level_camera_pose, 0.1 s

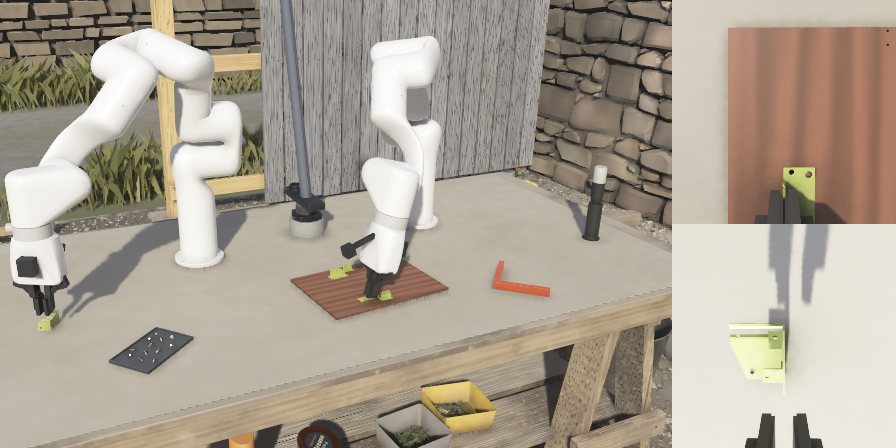R -599 692 1333, 0 100 -1, 100 0 -5, 10. L 91 725 1483, -23 96 -14, -50 0 87, 1. Camera 765, 0 36 93, 100 -1 0
R350673583500600499600500495010 L523681621477596486450500587001

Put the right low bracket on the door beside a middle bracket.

L523682621477596486450500587000
